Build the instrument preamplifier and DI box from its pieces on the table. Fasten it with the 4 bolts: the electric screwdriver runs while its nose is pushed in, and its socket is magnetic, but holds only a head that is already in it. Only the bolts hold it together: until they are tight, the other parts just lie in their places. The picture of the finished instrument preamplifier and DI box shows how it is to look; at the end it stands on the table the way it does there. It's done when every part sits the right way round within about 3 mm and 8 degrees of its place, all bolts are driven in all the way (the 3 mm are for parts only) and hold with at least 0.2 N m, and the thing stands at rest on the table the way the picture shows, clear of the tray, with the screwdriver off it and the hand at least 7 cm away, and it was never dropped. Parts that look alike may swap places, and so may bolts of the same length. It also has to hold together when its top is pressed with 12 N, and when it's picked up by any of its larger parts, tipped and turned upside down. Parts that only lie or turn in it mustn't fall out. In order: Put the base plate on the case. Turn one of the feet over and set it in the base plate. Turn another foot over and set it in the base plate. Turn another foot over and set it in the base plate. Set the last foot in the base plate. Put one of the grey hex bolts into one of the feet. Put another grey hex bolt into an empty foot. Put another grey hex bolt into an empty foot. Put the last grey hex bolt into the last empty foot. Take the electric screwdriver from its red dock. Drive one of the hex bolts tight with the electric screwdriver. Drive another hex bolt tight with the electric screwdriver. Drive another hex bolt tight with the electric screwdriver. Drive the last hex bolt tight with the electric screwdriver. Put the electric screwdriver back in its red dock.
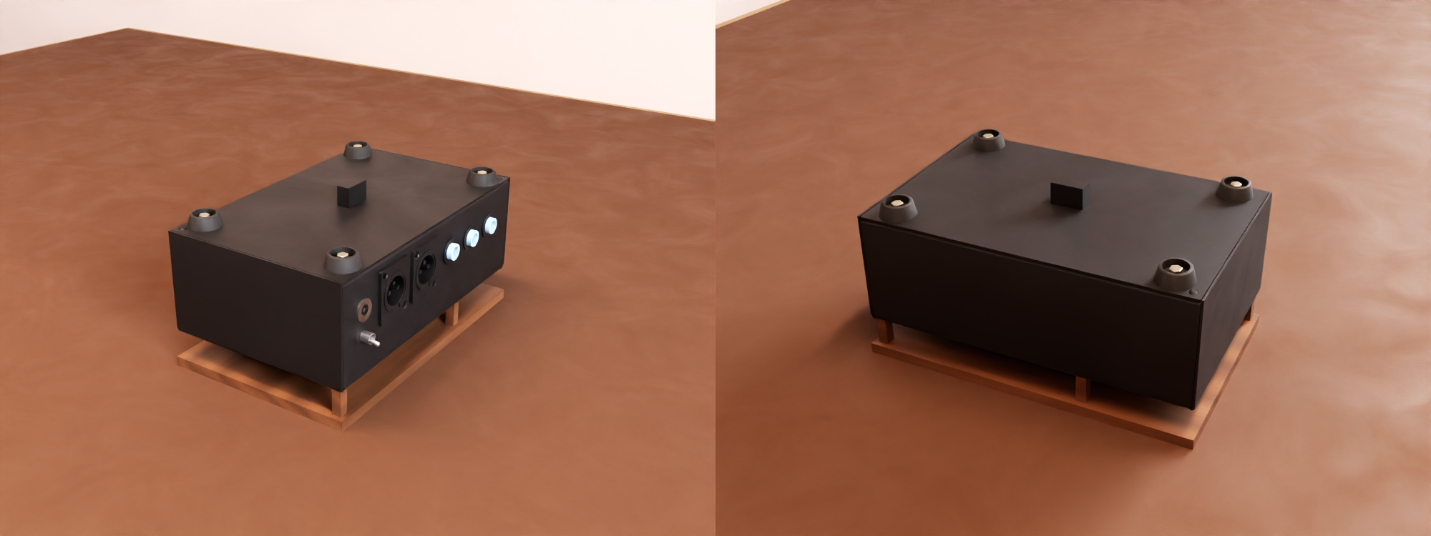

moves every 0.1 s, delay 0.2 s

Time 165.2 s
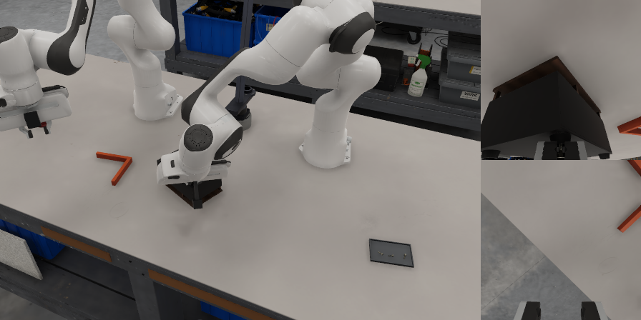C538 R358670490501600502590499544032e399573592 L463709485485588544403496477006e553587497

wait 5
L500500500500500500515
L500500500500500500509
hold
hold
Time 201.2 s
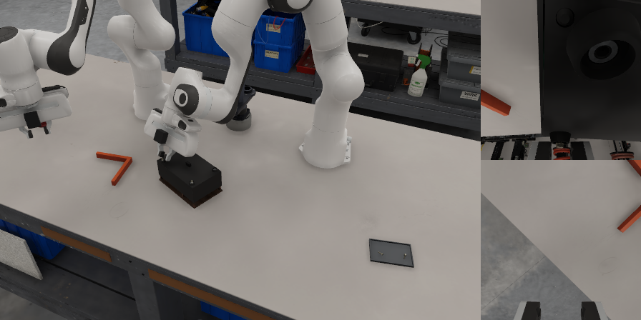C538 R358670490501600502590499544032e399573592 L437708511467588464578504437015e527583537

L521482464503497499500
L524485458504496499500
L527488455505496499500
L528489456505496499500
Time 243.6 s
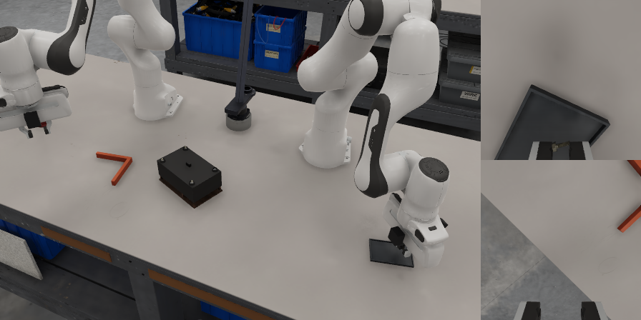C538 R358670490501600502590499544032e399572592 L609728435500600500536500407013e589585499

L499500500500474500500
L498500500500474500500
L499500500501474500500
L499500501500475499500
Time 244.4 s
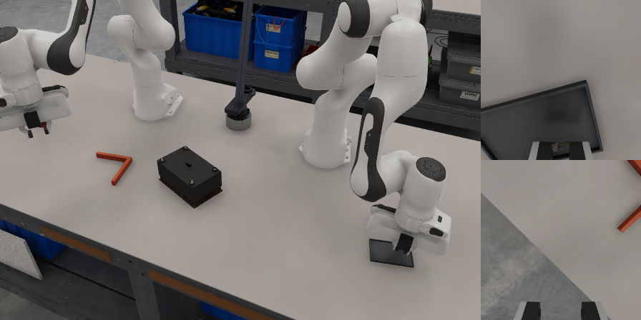C538 R358670490501600502590499544032e399572592 L609728435500600500592500460013e583585497

L498501500500474500500
L499501501500474500500
L499501500500475499500
L499502501501477499500
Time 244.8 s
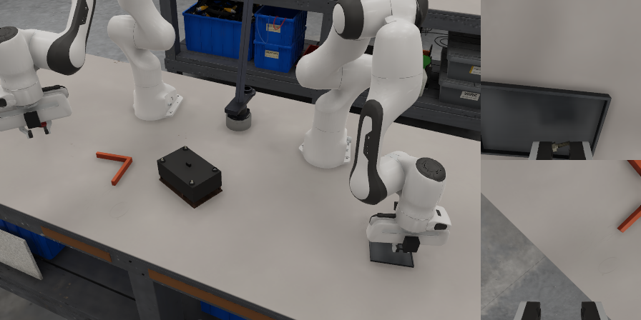C538 R358670490501600502590499544032e399572592 L609728435499600500600501499013e580585496

L499504501501481500500
L499505500500487500500
L499507500500493500500
L499507500500497500500
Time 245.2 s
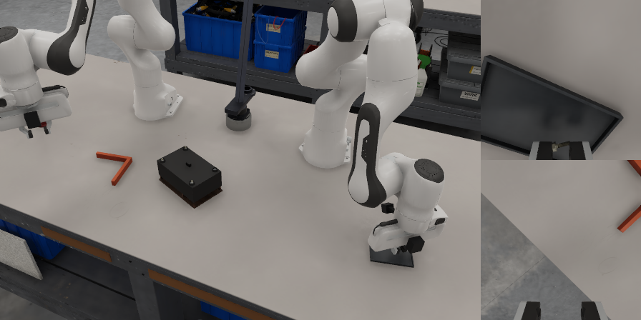C538 R358670490501600502590499544032e399572592 L609729435499600500595500531013e577586495

L500506501
L501503500
hold
hold
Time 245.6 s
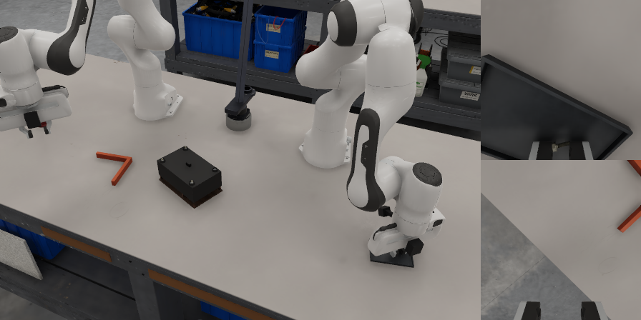C538 R358670490501600502590499544032e399573592 L608732435499600500594500535013e577588493

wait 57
L500500500500499500514
L500500500500499500508
hold
hold
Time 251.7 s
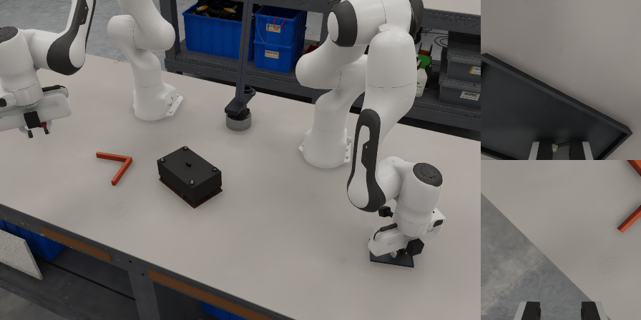C538 R358670490501600502590499544032e399573592 L609732435499600500594500535013e577588492

hold
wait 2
L499495500501502499500
L499489501502505498500
L500487500505511496503
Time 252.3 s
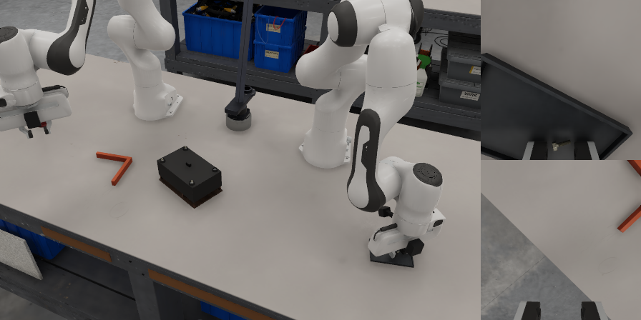C538 R358670490501600502590499544032e399573592 L609732435499600500593500536021e577588492

L501491502509518494497
L500494501511523492500
L500496501511524491493
L500497501512523491500
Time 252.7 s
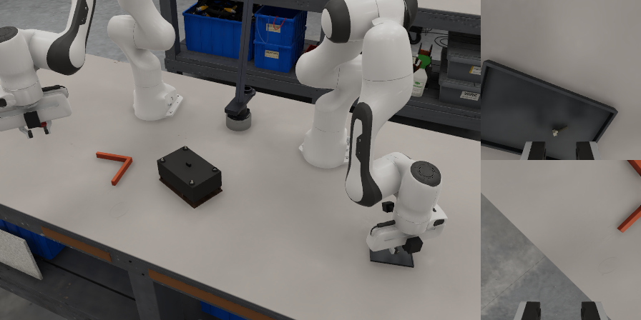C538 R358670490501600502590499544032e399573592 L609728436505600507598493520024e572586495

L500497501512523491500
L500497500512523492500
L500497500513523492500
L501498501514522493503
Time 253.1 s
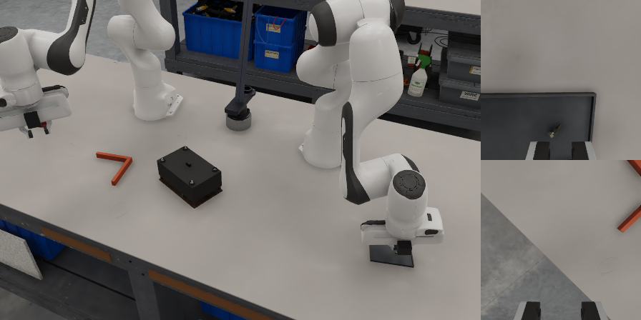C538 R358670490501600502590499544032e399572592 L609726436523595519597480483017e565587494

L500497501514522493500
L500497500515521494500
L499497500517521494495
L500497501518520494500
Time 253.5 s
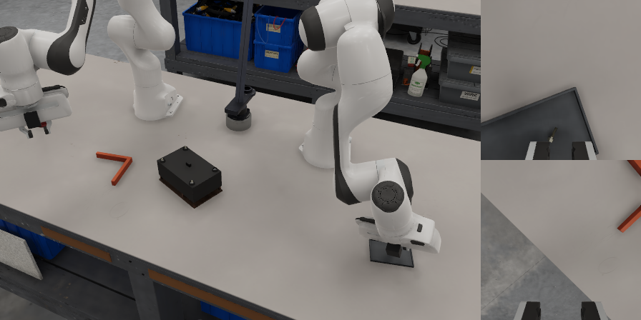C538 R358670490501600502590499544032e399572592 L609725437540588527582478448020e559589493

L499498501518519495500e485510495
L499502500516516496505
L499506500513513496500
L500509500508507497500
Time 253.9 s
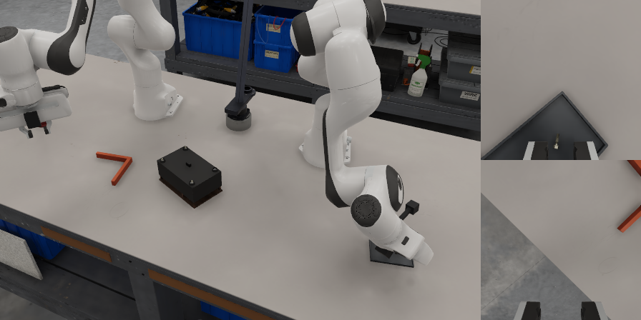C538 R358670490501600502590499544032e399572592 L608724437556576533561490421020e554592491

L500509500503503499500
L500507500
L500506500
hold
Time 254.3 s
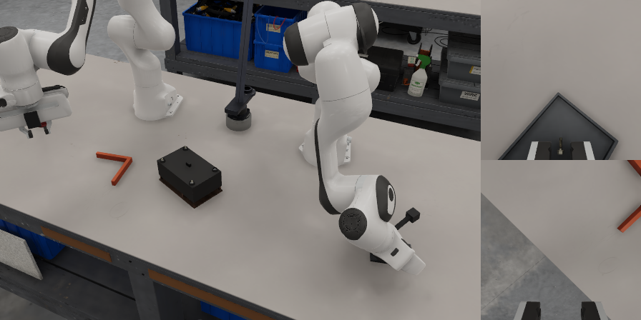C538 R358670490501600502590499544032e399572592 L608727437563569535550499413015e551597488

L500501500
hold
hold
hold
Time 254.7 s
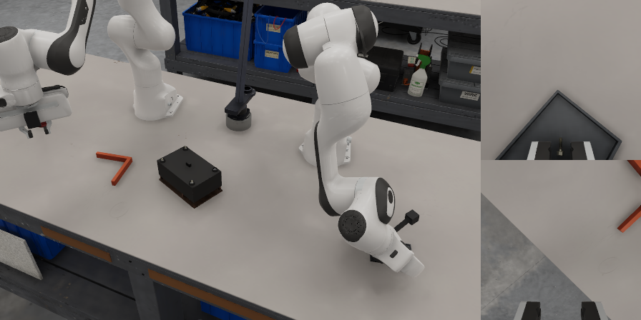C538 R358670490501600502590499544032e399572592 L608729437563569535550498413015e551598487

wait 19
L500502500
L500504500
L500504500
L500503500
L500503500
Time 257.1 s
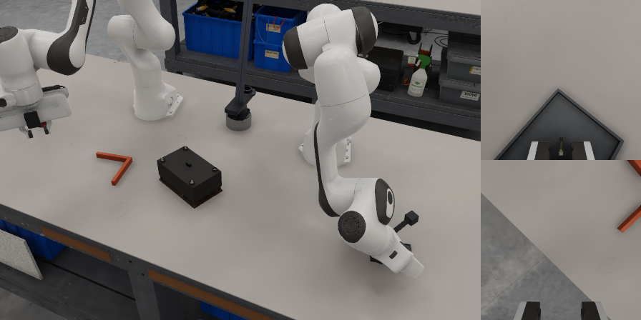C538 R358670490501600502590499544032e399573592 L608730437563569535550498413015e551598487

hold
L501501500
L500501500500500500485
L500501500
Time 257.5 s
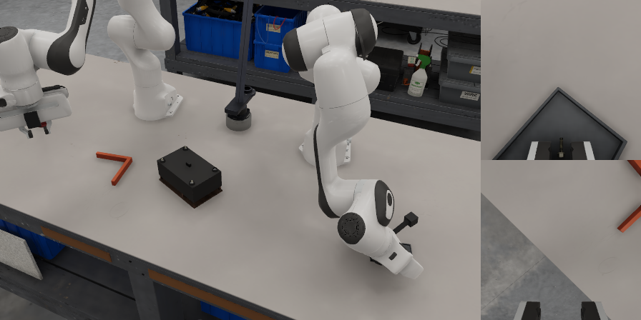C538 R358670490501600502590499544032e399573592 L608731437563569535550498413015e550599486

hold
hold
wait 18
R498499503500502500504 L500497500
R495497509500504500500 L499490501500501500500
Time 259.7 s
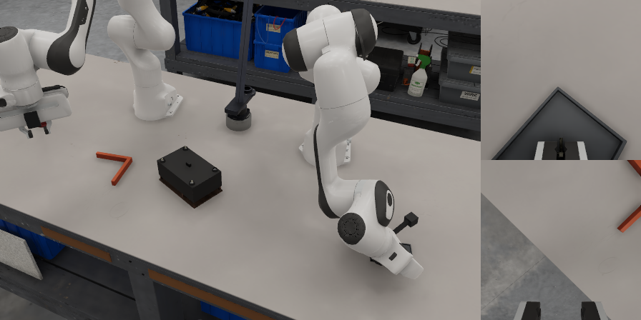C538 R358670490501600502590499544032e399573592 L608731437563569535550498413006e550599486

R490493520500508500500 L492483504502503503500
R485488531500512500500 L479479510504506507500
R480485539500515500505 L467478515506510510500
R478484544500517500500 L460478519507512512500
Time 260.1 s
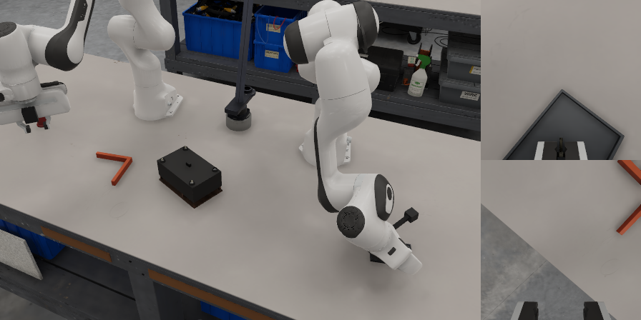C538 R355669496501600502593499536036e399571595 L606726439562571534547502412006e551596489

R478485546500517500504 L457480521508513513500
R477485546500517500500 L455481522508513514500
R477487547501518500504 L454482523508513514500
R477489547501518500500 L454483523507514514500
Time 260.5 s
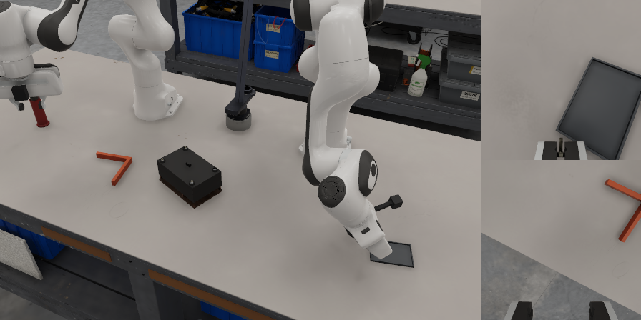C538 R346662515501600501599499512045e402568609 L589717447555578531528517406006e556583502

R477491547501518500503 L454484522507515513500
R476493547501518500500 L454485522507514513500
R476495547501517500500 L453486522506515513500
R476497547501517500500 L453487522505515514500
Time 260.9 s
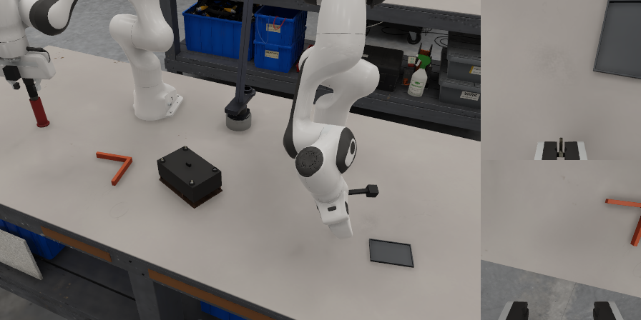C538 R336658535502600500599498485052e406567622 L569710456546584528503530405006e561574516

R477499547500518500500 L453488523505515513500
R477501547500518500500 L453489524505516513500
R476503548501518501504 L452491524504517513500
R475505548501517501500 L451493523503516513500
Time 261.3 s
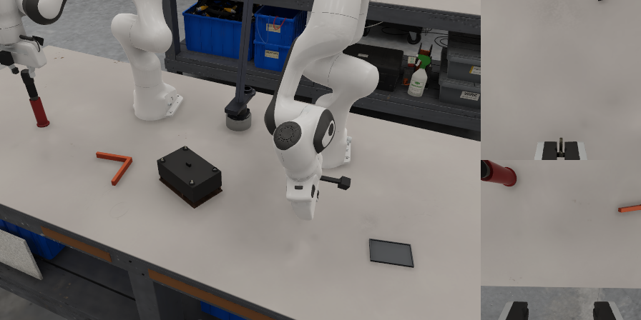C538 R326657555502600500591498459052e410568630 L549704466536590525475535410006e566570526

R475508548501517500500 L451494523503516512500
R476510547501518500497 L451495524503517512500
R477511545501517500500 L451496524502517513500
R478511542500516500500 L451498524501517512500
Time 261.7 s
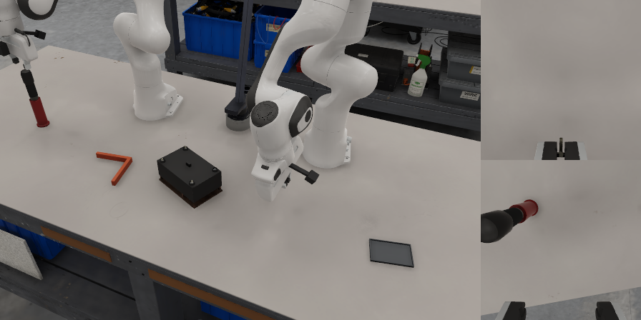C538 R316659576502600500578498437056e413568633 L529701476525594521448532421006e567568533

R482512535500513501500 L451499524501517512500
R488513525501509501500 L451500524500518512500
R494513514501505500500 L451501524500518512500
R498510505 L451502524499518511500
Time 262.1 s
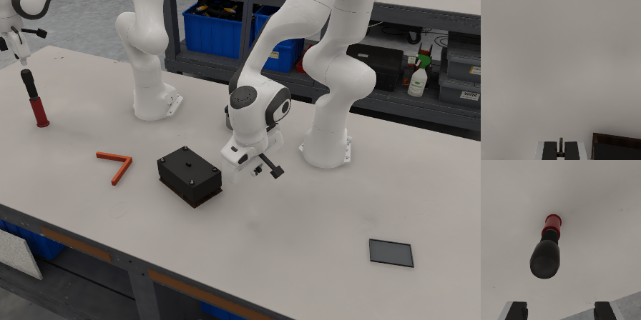C538 R308664592502600499562498422053e411568632 L509700487514598517425522438006e565568536

R499508501 L453504522499517510500
R500506499 L456505520498516510500
L465507517499513508500
R500501500 L475509512499509506500
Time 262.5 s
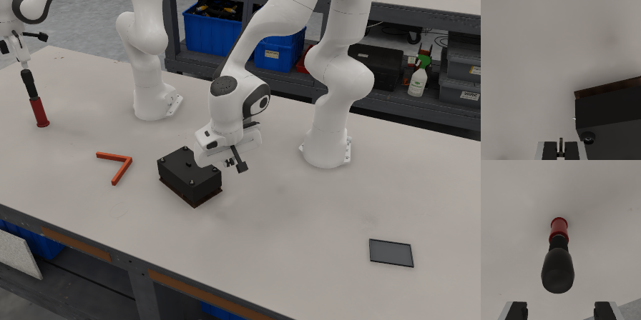C538 R307668595502600500560498420053e409568631 L489701496504599513409509460006e559569537

L485510507500505504500
R500500500 L494510503500502502500
L498508501
L500507501
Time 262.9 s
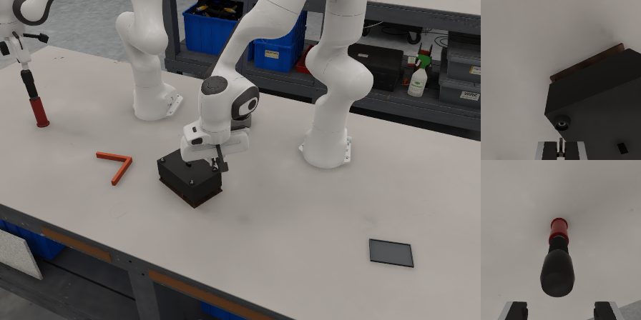C538 R307669595502600500560499420053e408568630 L480705501498599512404501471006e552571535

hold
hold
hold
hold
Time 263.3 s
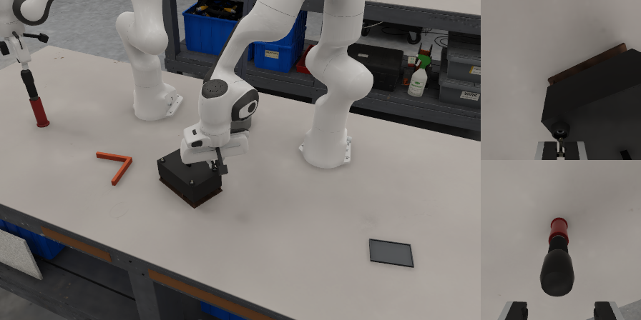C538 R307669595502600500560499420053e408568630 L480707501497599512404501471006e550572534

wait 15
L500502500
L501504499
L501506500
L500505501499500501500
L499503502501500501500
L499501502504500501500
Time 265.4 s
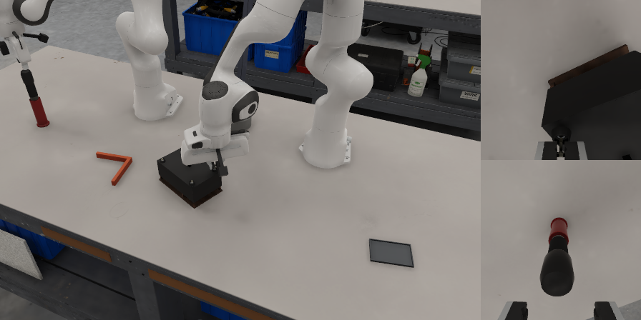C538 R307669595502600500560499420053e408568630 L480708501497599512404501471006e549572534

L500501501508500502500
L501501500512500504500
L501501499515500505500
L500501499516500505500
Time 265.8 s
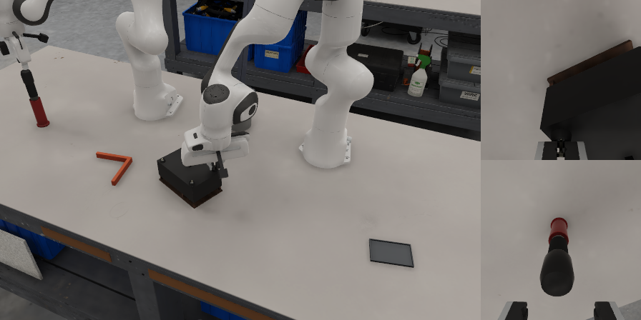C538 R307669595502600500560499420053e409568630 L480709502495598517404500471006e548572533

L499500499515500505500
L500500499514499505500
L500500499510499503500
hold
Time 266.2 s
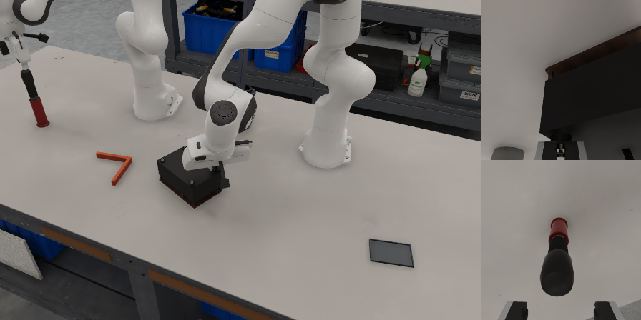C538 R307669595502600500560499420053e409568630 L480709501488592538404499472006e547574529

hold
L501500500500500500500
hold
hold
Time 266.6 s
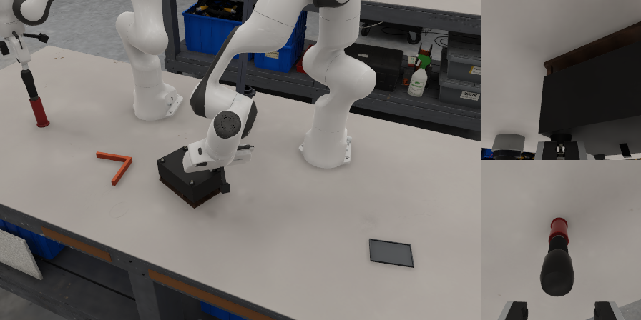C538 R307669595502600500560499420053e409568630 L480709501486588545404499471006e546575527

hold
hold
hold
hold
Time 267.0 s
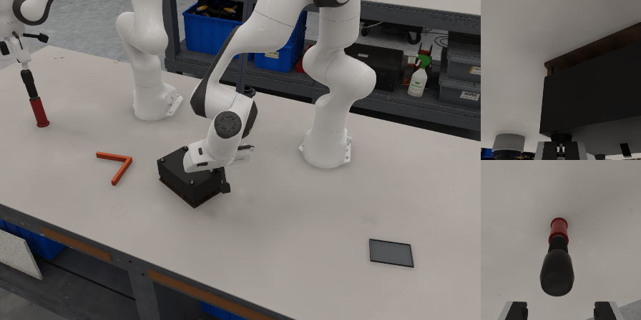C538 R307669595502600500560499420053e408568630 L480709501485588545404499471006e546575527

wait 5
L500500500500500500514
L500500500500500500509
hold
hold
hold
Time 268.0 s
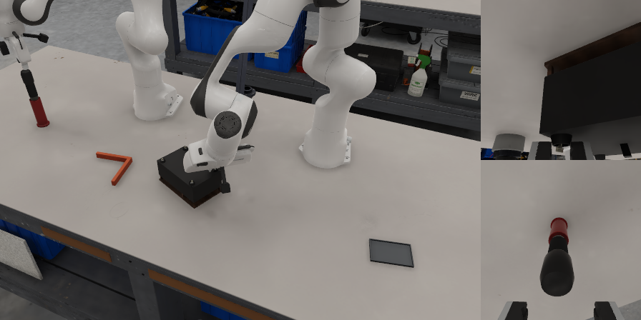C538 R307669595502600500560499420053e408568630 L480709501485588545404499471015e546575527

hold
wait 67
R500504501
R499511502
R499519502
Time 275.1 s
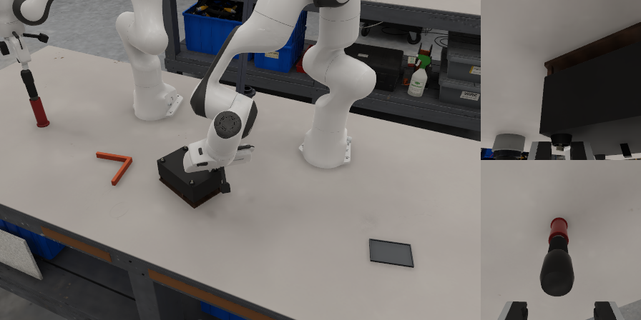C538 R307669595502600500560499420053e408568630 L480709501485588545404499471015e546575527

R499524502
R500523501
R501519501
R500513500
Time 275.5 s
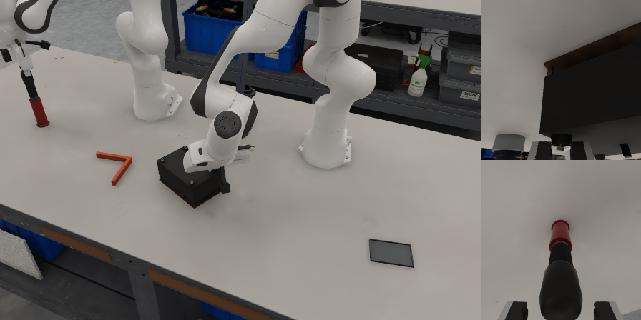C538 R306677596502600500560499420053e405568628 L480709501485588545404499471015e546575527

R499509500
R500505500
R500502500
hold
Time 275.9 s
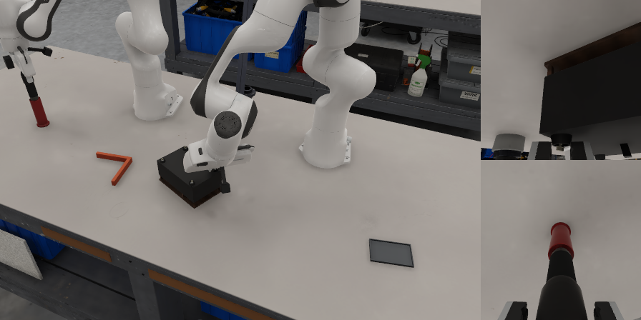C538 R306682596502600500560499420053e401568625 L480709501485588545404499471015e546575527

hold
R500500500500500500460
R500500500500500500460
R500500500500500500460
R500500500500500500460
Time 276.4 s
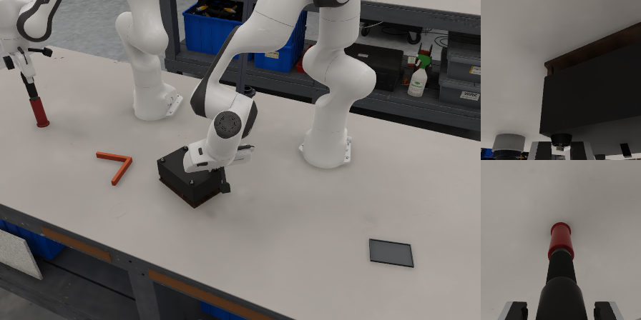C538 R306683596502600500560499420048e401568625 L480709501485588545404499471015e546575527

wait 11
R500497500 L500497500
R500490500 L501491499
R500479500 L504482497500498499506
R499466500 L512474491499493496500
